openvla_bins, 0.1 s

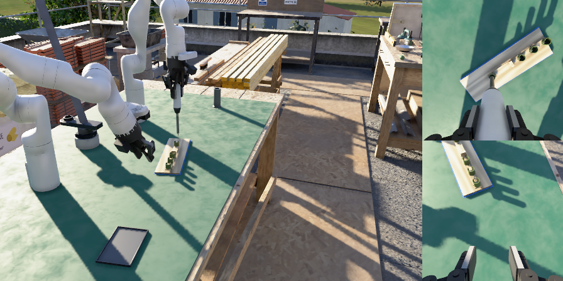R -211 43 1157, 24 60 76, 88 20 -43, 39. L -135 -192 1464, -1 91 41, -62 32 -72, 32. Camera 702, 1 -91 -42

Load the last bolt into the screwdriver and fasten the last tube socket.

120 129 115 117 125 133 116 127 132 132 128 128 128 0
